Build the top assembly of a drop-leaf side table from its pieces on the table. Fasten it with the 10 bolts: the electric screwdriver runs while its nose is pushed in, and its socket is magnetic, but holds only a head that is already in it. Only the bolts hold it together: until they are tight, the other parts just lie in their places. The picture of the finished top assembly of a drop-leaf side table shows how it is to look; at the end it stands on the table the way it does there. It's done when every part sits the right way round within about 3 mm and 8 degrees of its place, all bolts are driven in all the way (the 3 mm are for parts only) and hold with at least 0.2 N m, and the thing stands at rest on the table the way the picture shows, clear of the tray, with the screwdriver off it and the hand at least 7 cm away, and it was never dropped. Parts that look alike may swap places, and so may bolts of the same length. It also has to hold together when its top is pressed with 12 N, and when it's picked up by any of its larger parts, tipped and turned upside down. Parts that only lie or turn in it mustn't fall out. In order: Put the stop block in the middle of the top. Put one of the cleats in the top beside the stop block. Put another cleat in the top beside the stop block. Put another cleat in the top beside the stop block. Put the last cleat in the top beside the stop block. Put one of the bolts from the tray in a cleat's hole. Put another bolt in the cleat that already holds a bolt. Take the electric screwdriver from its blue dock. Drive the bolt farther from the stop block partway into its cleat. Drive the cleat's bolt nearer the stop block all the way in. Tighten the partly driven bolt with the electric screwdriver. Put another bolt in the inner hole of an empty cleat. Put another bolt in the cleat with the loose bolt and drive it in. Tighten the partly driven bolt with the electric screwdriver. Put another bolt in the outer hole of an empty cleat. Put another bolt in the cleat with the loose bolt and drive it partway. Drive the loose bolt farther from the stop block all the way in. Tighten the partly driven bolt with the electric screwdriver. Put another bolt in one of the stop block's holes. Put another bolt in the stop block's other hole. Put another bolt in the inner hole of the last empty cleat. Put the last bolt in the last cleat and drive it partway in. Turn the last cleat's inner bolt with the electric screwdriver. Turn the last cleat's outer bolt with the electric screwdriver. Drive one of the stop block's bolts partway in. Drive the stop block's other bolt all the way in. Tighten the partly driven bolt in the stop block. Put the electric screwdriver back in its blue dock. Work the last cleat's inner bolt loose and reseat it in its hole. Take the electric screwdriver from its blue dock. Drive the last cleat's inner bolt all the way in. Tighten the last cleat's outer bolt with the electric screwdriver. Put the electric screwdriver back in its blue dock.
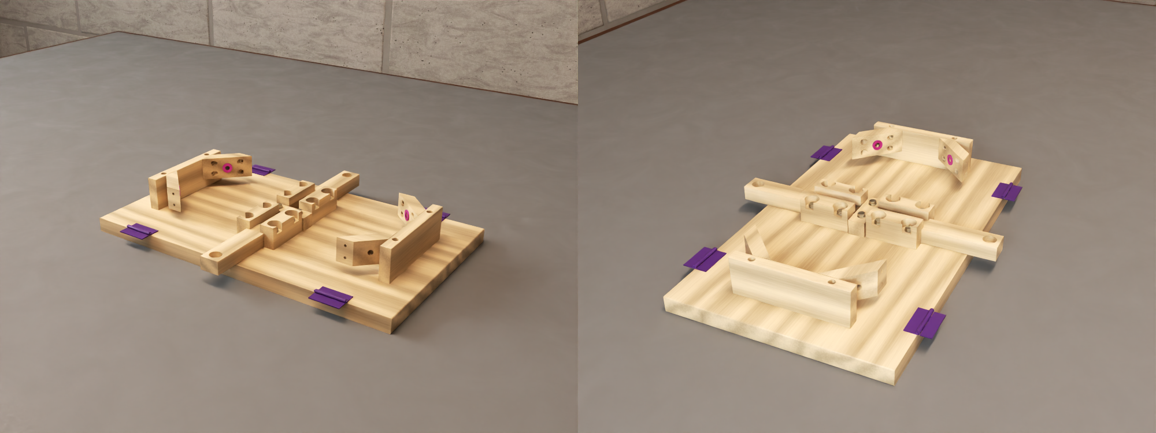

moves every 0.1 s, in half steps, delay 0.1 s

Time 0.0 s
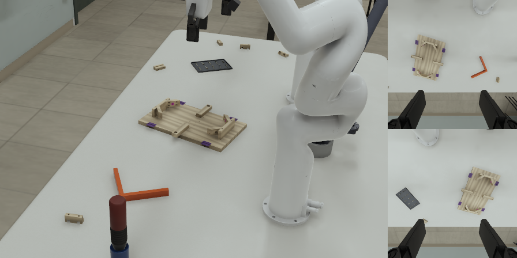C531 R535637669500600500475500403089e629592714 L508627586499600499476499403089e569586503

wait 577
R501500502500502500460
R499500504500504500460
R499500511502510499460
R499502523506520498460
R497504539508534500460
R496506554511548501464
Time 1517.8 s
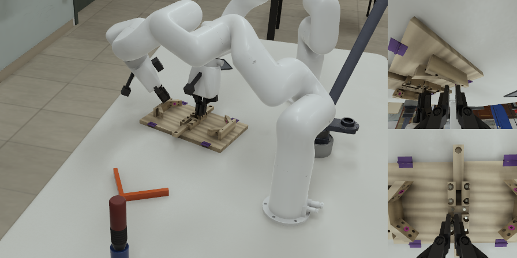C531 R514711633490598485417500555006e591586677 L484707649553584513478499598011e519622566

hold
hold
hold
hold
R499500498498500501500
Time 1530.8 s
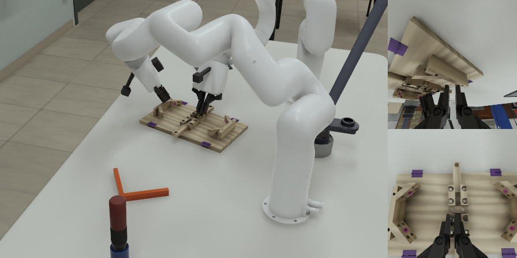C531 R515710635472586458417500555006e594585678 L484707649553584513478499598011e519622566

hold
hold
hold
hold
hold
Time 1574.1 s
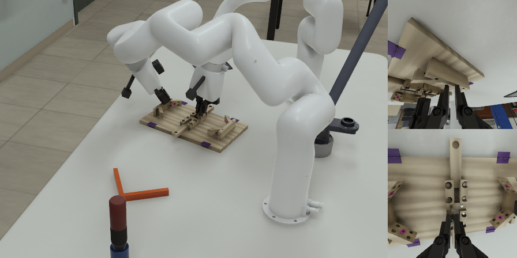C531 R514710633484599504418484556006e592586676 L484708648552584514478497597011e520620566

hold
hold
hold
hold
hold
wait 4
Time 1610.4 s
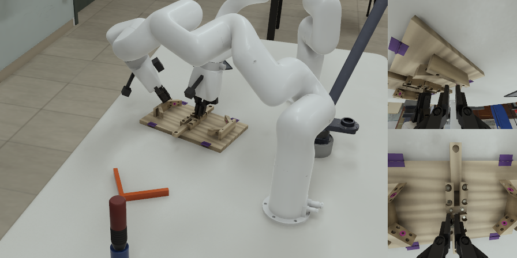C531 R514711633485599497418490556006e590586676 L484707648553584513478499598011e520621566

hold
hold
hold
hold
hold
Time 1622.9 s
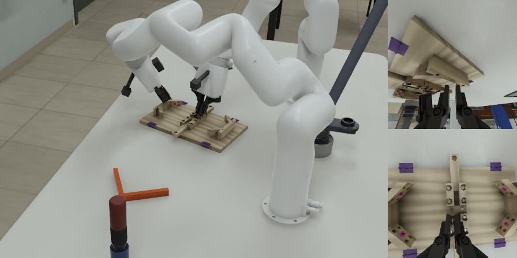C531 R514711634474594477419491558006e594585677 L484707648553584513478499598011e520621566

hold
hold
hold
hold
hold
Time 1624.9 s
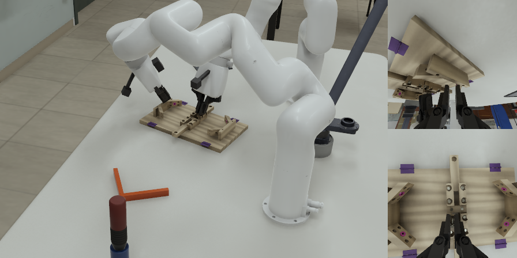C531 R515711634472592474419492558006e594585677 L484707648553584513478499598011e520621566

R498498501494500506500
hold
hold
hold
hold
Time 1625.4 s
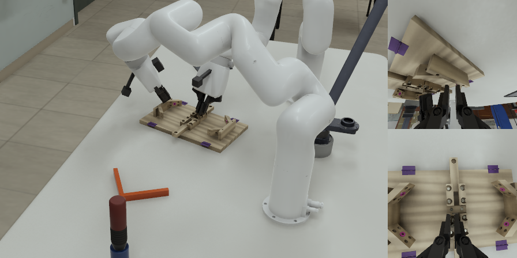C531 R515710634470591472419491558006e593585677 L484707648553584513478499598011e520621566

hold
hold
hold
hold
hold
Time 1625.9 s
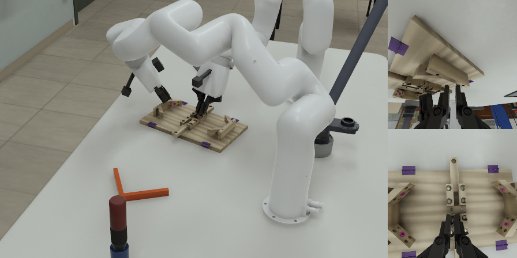C531 R515710634470591472419491558006e593585677 L484707648553584513478499598011e520621566

hold
hold
hold
hold
hold
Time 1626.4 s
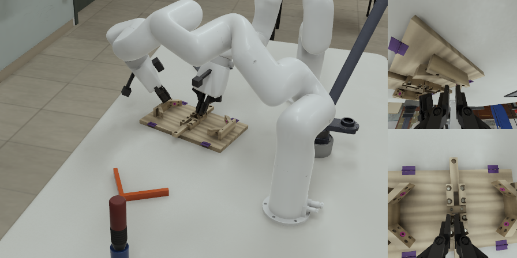C531 R515710634470591472419491558006e593585677 L484707648553584513478499598011e520621566

hold
hold
hold
hold
hold
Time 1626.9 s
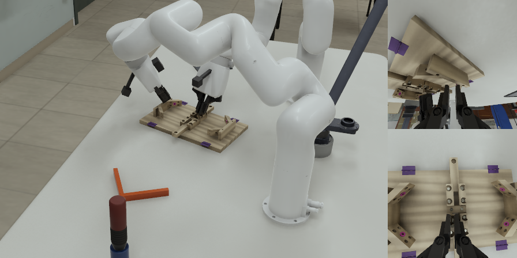C531 R515710634470591472419491558006e593585677 L484707648553584513478499598011e520621566

hold
hold
hold
hold
hold
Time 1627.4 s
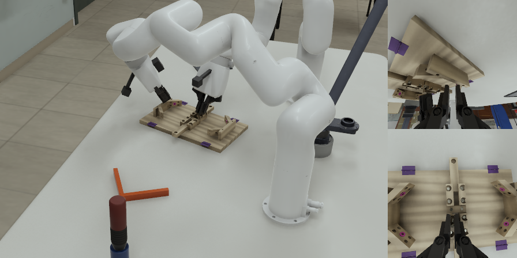C531 R515710634470591472419491558006e593585677 L484707648553584513478499598011e520621566

hold
hold
hold
hold
hold
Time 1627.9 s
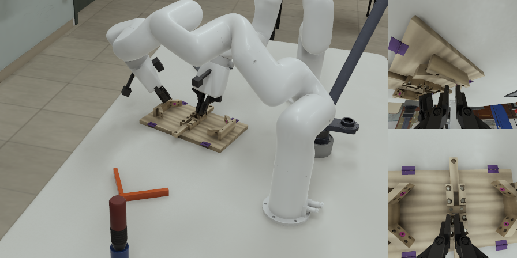C531 R515710634470591472419491558006e593585677 L484707648553584513478499598011e520621566

hold
hold
hold
hold
hold
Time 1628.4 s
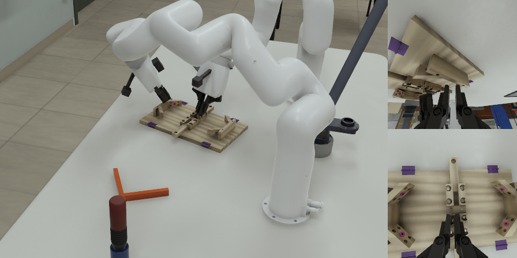C531 R515710634470591472419491558006e593585677 L484707648553584513478499598011e520621566

hold
hold
R497500499498500501500
R499498498495500504500
R500498500493500504500
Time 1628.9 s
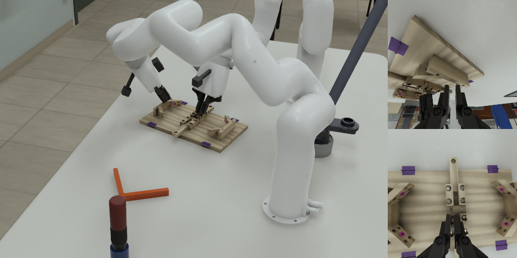C531 R515710634469590470419492559006e593585677 L484707648553584513478499598011e520621566

R499498498493500504500
R499498498493500504500
R499498498493500504500e485502513
R499498498495500504500
hold
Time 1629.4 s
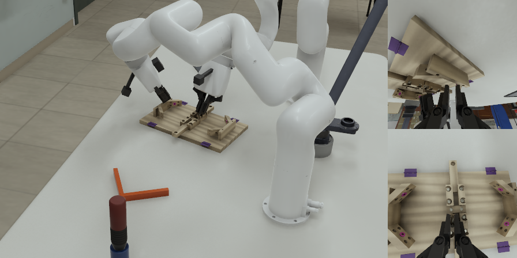C531 R515710634466588466420492559006e590586680 L484707648553584513478499598011e520621566

hold
hold
hold
hold
hold
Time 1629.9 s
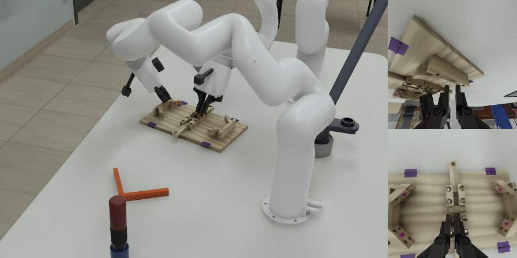C531 R515710634466588466420492559006e590586680 L484707648553584513478499598011e520621566

hold
hold
hold
hold
hold
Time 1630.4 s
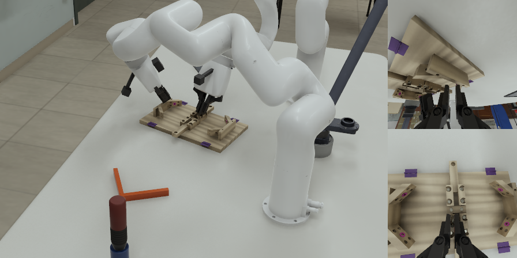C531 R515710634466588466420492559006e590586680 L484707648553584513478499598011e520621566

hold
hold
hold
hold
hold
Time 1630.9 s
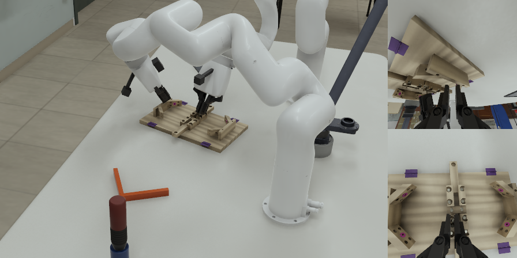C531 R515710634466587465420492559006e590586680 L484707648553584513478499598011e520621566

hold
hold
hold
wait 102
R500498500
R501494502
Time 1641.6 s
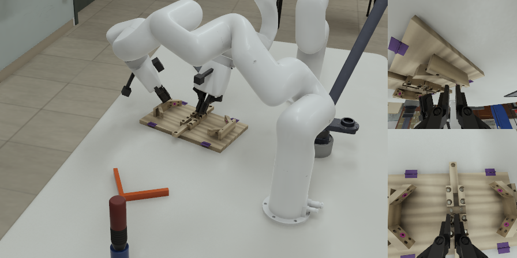C531 R515710634466587465420492559006e590586680 L484707648553584513478499598011e520621566

R503490503
R503490503
R503494503
R499494503501498497500
R497496499506498492500
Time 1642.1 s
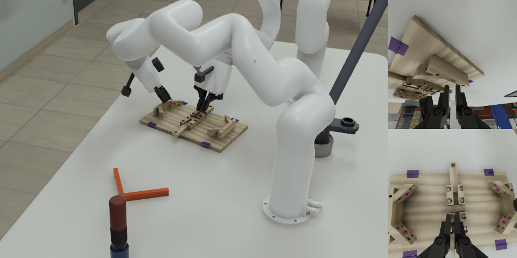C531 R515708635467588466419492559006e595585678 L484707648553584513478499598011e519621566

R499496496508498487500
R501498491512498484500
R498496492513498481500
R498498494513496481500
R496498495513496481500
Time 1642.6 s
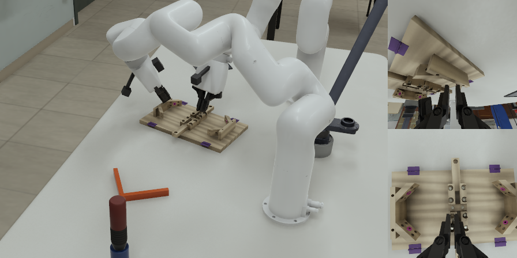C531 R515708633479594474418497557006e597584678 L484707648553584513478499598011e520621566

R497500497512498479500
R494496495513498481500
R497498497513498481500
R499498496512496486500
R498498501507498489500
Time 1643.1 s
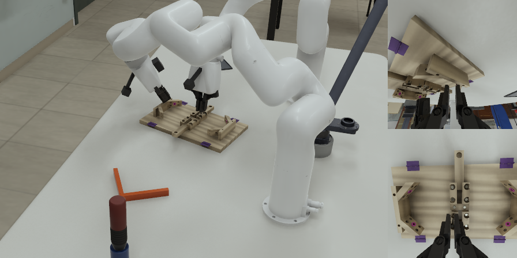C531 R514707633496599486417504555006e591585680 L484707648553584513478499598011e520621566

hold
hold
hold
hold
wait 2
R500500500502500499500
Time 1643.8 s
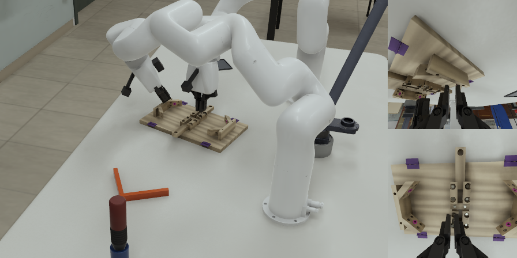C531 R514707633498599487417506555006e590586681 L484707648553584513478499598011e520621566

hold
hold
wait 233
R500500500498500501500
R499500498
R499502498494500502500
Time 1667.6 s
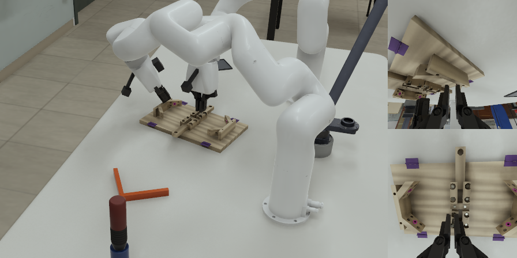C531 R514707633498599487417506555006e590586681 L484707648553584513478499598011e520621566

R497502499490500503500
R498502501489500504500
R496500499490500503500
R500502500494500502500
hold
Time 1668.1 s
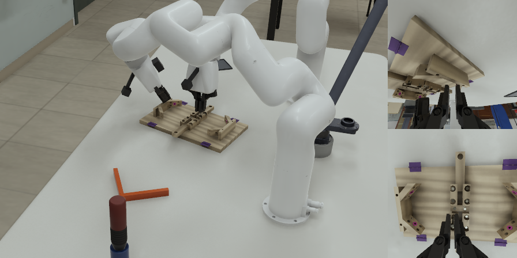C531 R514707632496598479416508554006e590586681 L484707648553584513478499598011e520621566

hold
hold
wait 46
R500502500
R500504500
R500506500
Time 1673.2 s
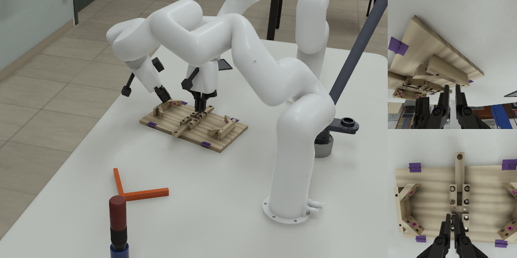C531 R514708632496598479417508555006e590586681 L484707648553584513478499598011e520621566

R500508500
R500508500
R500508500
hold
R500504500
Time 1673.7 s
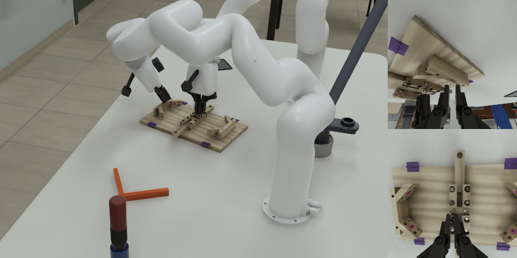C531 R514710632496598479417508555006e588586682 L484707648553584513478499598011e520621566

hold
hold
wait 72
R500502500
hold
R500504500
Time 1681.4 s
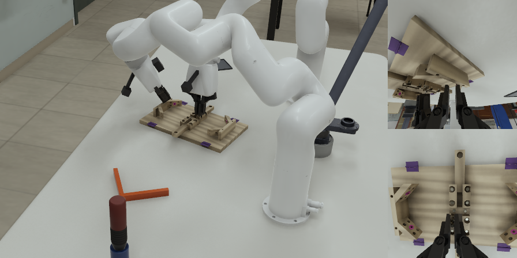C531 R514710632496598479417508554006e588586682 L484707648553584513478499598011e520621566

hold
R500504500
R500504500
hold
R500504500
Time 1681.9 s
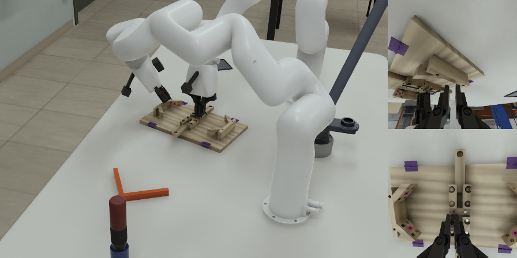C531 R514711632496598479417508554006e587587682 L484707648553584513478499598011e520621566

hold
hold
hold
hold
hold
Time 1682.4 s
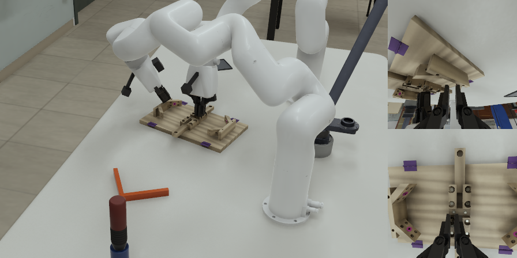C531 R514712632496598479417508555006e586587682 L484707648553584513478499598011e520621566

hold
hold
hold
hold
hold
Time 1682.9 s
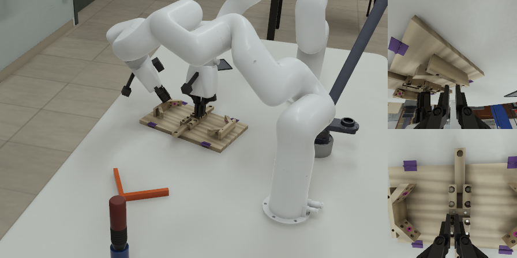C531 R514712632496598479417508555006e586587682 L484707648553584513478499598011e520621566

hold
hold
hold
hold
hold
hold
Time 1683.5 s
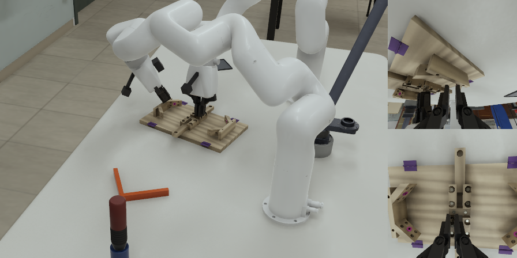C531 R514712632496598479417508555006e586587682 L484707648553584513478499598011e520621566

hold
hold
hold
hold
hold
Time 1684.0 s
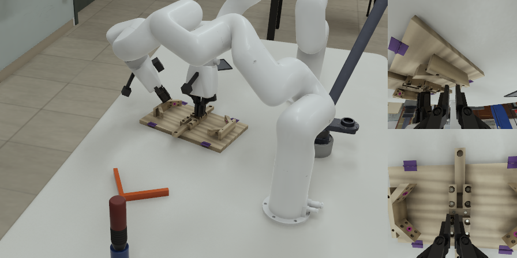C531 R514712632496598479417508555006e586587682 L484707648553584513478499598011e520621566

hold
hold
hold
hold
hold
hold
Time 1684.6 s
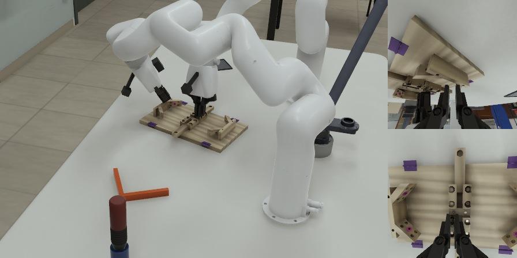C531 R514712632496598479417508554006e586587682 L484707648553584513478499598011e520621566

hold
hold
hold
hold
hold
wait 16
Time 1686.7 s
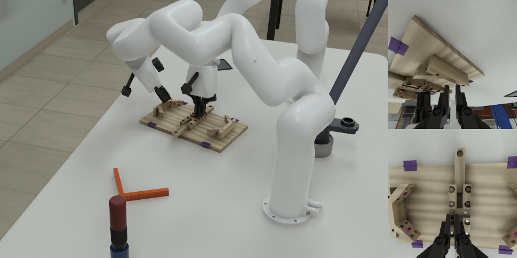C531 R514712632496598479417508555006e586587682 L484707648553584513478499598011e520621566

hold
hold
hold
hold
hold
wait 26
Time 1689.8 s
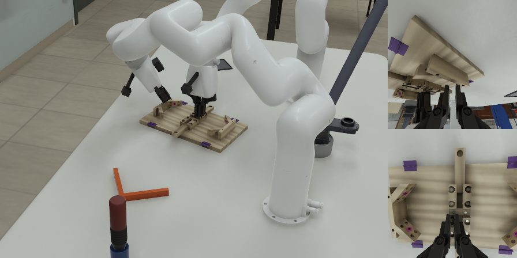C531 R514712632496598479417508555006e586587682 L484707648553584513478499598011e520621566

hold
hold
hold
hold
hold
hold
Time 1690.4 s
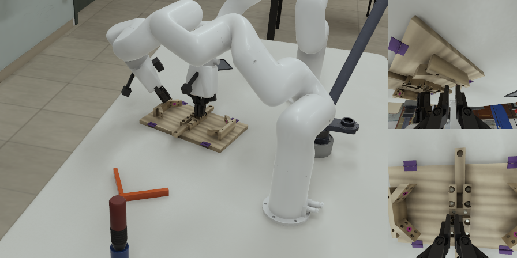C531 R514712632496598479417508555006e586587682 L484707648553584513478499598011e520621566

hold
hold
R502500499
R504500499
hold
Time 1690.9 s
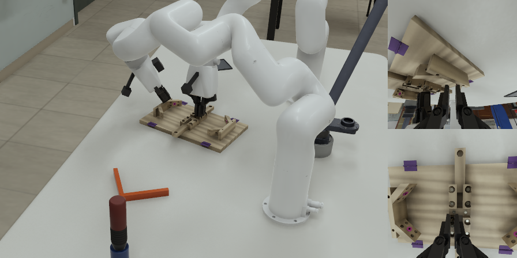C531 R514711632496598479417508555006e587587682 L484707648553584513478499598011e520621566

hold
hold
hold
hold
hold
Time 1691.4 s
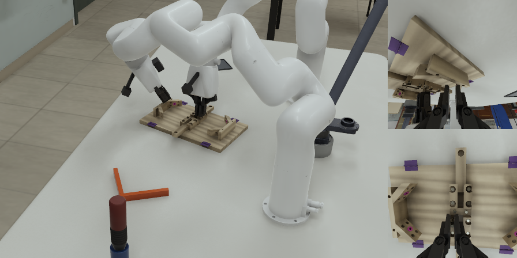C531 R514711632496598479417508554006e587587682 L484707648553584513478499598011e520621566

hold
hold
hold
hold
hold
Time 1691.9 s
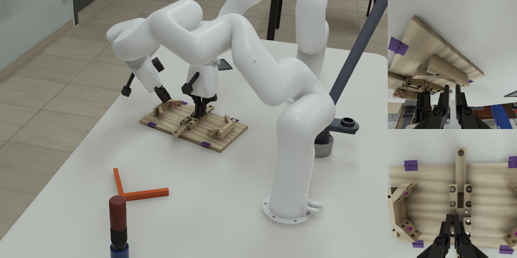C531 R514711632496598479417508554006e587587682 L484707648553584513478499598011e520621566

hold
hold
hold
hold
hold
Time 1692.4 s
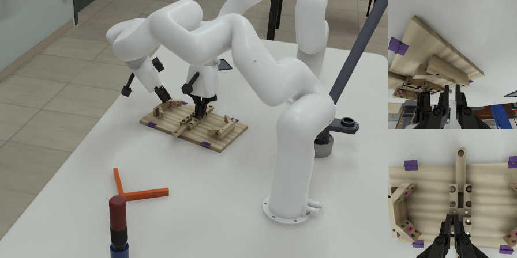C531 R514711632496598479417508554006e587587682 L484707648553584513478499598011e520621566

hold
hold
hold
hold
hold
